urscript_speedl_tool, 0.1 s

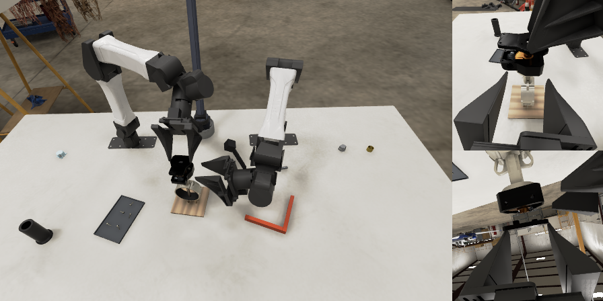R -145 500 419, -10 50 -86, 99 -5 -14, 58. L -87 537 400, -95 30 13, 19 19 96, 58. Camera 717, -3 75 66, 100 3 0

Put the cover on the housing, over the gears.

speedl(in_tool([0.007, 0.003, 0.006, 0.00, 0.00, 0.00]), a=5) # right
rq_move(73) # right
speedl(in_tool([0.000, 0.000, 0.000, 0.00, 0.00, 0.00]), a=5) # left
rq_move(56) # left
